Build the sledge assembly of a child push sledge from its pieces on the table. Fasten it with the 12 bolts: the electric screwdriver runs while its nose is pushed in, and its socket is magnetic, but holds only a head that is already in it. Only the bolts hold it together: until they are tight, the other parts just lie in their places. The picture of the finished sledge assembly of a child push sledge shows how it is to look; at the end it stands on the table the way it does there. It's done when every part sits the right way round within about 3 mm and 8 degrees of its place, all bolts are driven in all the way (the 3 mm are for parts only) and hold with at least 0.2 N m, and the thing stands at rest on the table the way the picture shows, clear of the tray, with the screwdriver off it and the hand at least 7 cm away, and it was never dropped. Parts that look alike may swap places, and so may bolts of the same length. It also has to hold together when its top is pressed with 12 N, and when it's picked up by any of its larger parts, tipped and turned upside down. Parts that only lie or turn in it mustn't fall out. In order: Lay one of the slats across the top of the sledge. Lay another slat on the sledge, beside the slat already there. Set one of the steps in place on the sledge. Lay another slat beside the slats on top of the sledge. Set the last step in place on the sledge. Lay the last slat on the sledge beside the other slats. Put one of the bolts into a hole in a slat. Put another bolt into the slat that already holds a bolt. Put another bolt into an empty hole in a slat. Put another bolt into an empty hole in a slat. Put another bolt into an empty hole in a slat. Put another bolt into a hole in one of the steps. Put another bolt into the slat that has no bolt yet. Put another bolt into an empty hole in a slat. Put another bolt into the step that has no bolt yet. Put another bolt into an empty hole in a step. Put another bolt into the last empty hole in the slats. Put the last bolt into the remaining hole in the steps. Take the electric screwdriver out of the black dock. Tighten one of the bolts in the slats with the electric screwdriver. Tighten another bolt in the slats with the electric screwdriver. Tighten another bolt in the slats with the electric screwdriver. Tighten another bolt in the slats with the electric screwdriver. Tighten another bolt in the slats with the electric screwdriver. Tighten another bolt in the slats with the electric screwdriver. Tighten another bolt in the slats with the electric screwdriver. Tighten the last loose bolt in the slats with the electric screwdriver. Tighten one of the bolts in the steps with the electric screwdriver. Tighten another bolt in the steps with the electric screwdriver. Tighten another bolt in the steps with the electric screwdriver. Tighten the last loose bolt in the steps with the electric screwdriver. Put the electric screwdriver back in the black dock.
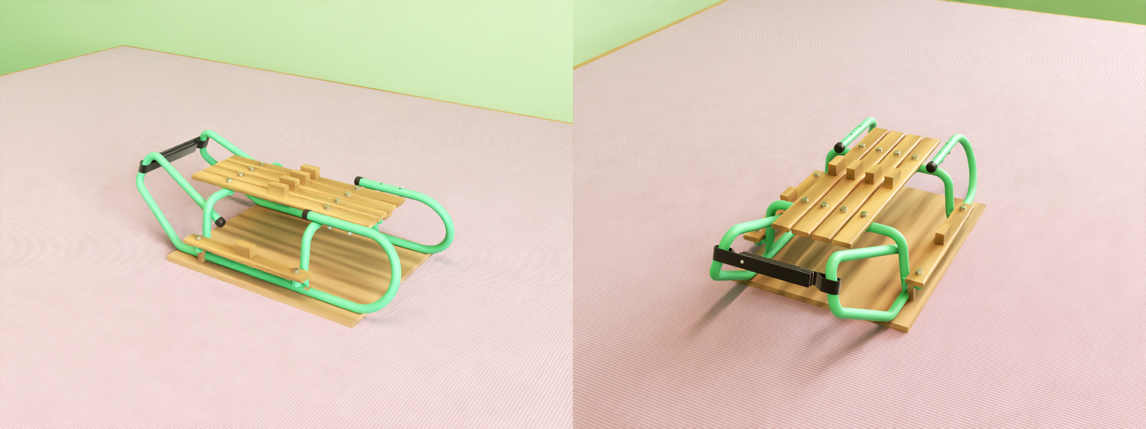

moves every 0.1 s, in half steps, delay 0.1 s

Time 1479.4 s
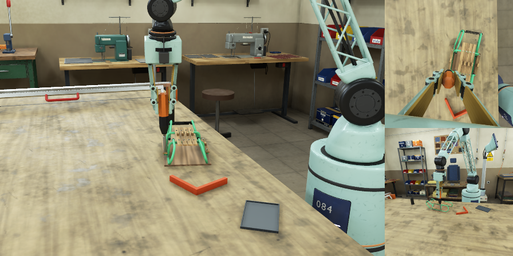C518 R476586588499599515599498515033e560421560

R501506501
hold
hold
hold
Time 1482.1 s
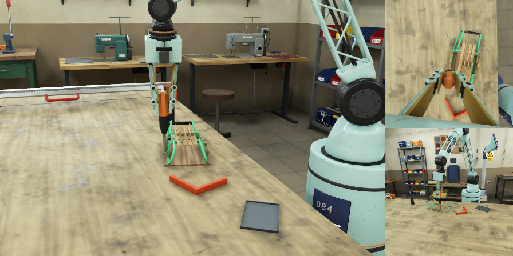C518 R476585587499599515599499515033e561421560

hold
hold
hold
hold
hold
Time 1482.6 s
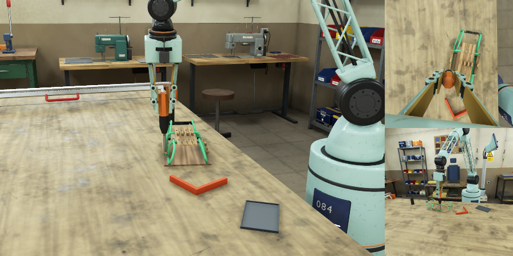C518 R476585588499599515599498515033e560421560

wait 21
R499502507500500500500
R498502514497500500500
R497504521493500499500
R497504524492500500500
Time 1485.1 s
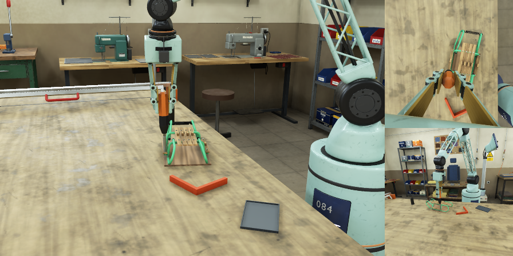C518 R476585589500599511599499516033e559422563

R497504527492500500500
R497504527493500502500
R496506526493502499500
R497506524493500499500
